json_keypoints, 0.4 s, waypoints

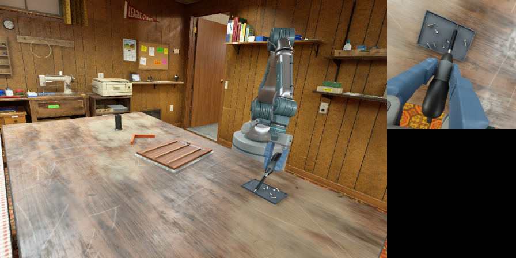R 396 279 831, 23 2 -97, 9 -100 0, 31. Base. Camera 1193 682 1213, -64 -71 -28, -75 66 7
{"arm": {"points": [368.6, 275.6, 948.3, 393.5, 303.7, 831.6, 397.8, 253.3, 831.3]}, "base": [0.0, 0.0, 0.000]}

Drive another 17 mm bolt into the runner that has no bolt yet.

{"arm": {"points": [369.6, 276.6, 950.1, 394.8, 300.2, 833.3, 398.4, 258.9, 833.1]}}
